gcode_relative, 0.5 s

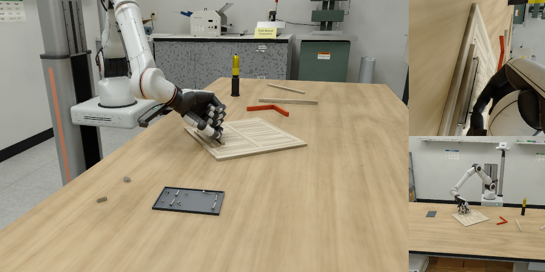R 610 -301 792, 77 0 -64, -3 100 -4, 0, tips 24 56 154, 26 75 156, 9 62 97, -14 58 86, -30 57 78. Base. Camera 859 -1297 1167, -28 90 -34, 96 29 -1

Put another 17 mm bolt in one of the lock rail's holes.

G91 G1 X-0.9 Y0.1 Z-1.3 A0.1 B-0.2 C0.0 S0.0
